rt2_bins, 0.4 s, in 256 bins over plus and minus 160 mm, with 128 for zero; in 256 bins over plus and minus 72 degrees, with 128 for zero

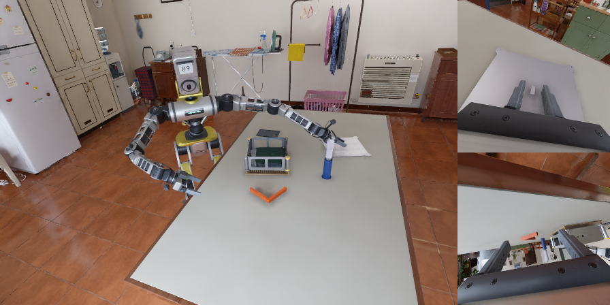R 574 -78 70, 11 81 -57, -99 14 0, 97. L 422 833 28, 25 81 -53, 96 -30 0, 34. Base. Camera 1621 -107 873, -84 16 -52, 24 97 -9

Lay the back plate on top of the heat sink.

0 128 128 128 128 128 128 29 128 129 123 128 128 128 177 128 128 128
